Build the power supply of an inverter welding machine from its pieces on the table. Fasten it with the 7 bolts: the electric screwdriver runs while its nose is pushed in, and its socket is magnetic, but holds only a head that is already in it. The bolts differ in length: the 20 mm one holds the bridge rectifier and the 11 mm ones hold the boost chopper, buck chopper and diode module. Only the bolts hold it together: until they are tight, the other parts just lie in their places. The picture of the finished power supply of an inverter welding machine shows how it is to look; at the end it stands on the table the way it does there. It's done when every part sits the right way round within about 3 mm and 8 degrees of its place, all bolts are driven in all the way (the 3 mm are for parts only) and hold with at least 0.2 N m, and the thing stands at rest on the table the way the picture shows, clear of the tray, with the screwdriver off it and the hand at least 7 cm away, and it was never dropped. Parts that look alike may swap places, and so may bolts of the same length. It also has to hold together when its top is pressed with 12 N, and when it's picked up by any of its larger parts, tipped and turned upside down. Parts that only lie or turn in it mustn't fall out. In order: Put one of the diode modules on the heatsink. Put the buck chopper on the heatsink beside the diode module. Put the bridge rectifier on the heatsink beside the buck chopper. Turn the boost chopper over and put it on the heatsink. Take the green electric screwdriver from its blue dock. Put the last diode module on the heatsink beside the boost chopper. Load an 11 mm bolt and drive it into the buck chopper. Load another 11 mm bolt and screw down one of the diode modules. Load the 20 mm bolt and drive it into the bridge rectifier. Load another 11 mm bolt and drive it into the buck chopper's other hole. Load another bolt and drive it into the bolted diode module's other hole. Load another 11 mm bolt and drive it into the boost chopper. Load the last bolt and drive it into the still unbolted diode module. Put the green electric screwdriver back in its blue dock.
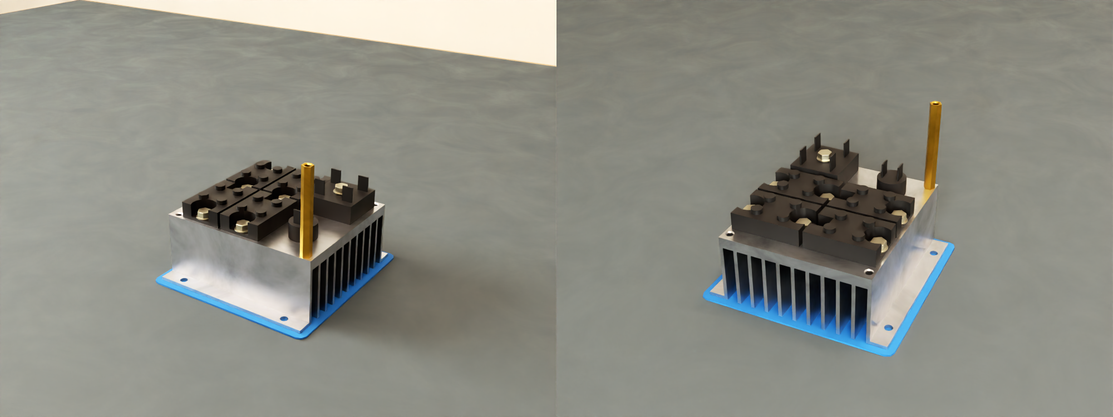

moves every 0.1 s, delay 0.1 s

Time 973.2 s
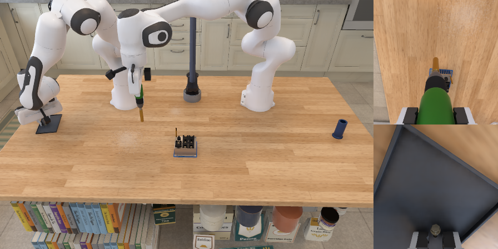C537 R325719545500600499423500436014e396580540 L457641490500600500495500600034e563578546

R500500500
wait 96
R500500500500500500487
hold
hold
hold
hold
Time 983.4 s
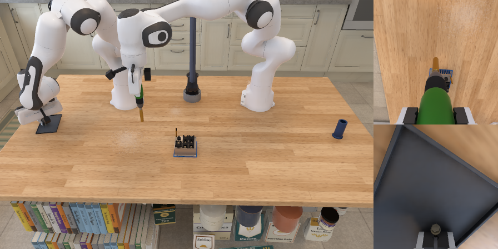C537 R325719545500600499423500436003e396580540 L457641490500600500495500600034e563578546

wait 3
R500499500
R500495500
R504491498500500498500
R511486495500499493500
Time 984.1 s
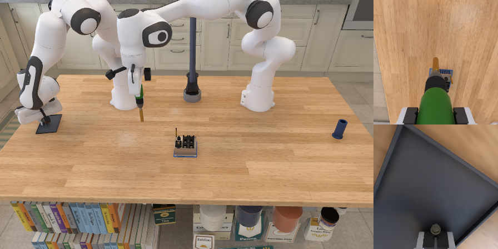C537 R325718545500600499423500436003e397579541 L457641490500600500495500600034e563578546

R521483491500499488500
R533482486499499483500
R542482483499498479500
R546482482499497477500
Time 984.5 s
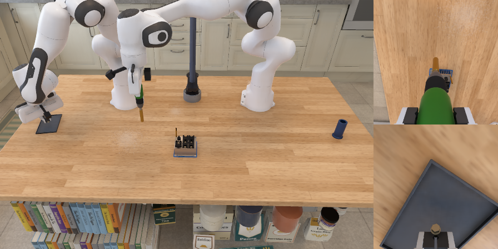C537 R336711540520598498425514435003e402571548 L457641490500600501495499600034e563578546

R547481482498496476500
R548483482497496476500
R547484482497495477500
R547484482496495478500
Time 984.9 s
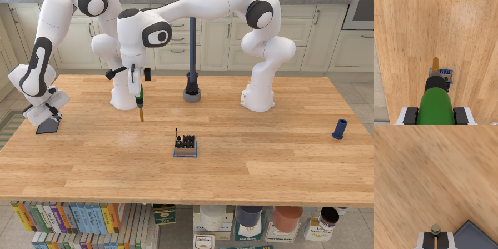C537 R353705534547588498435533431003e403568553 L457641490500600500495500600034e563578546

R546484482495495479500
R546485481494495481500
R546487481494495482500
R546488481493495482500
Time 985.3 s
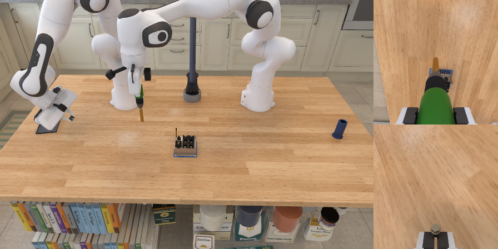C537 R375698525573569498455545423003e404566556 L457641490500600500495500600034e563578546

R546488480492495483500
R547488478492496485500e507502494
R547488478491496486500
R548489479490495487500
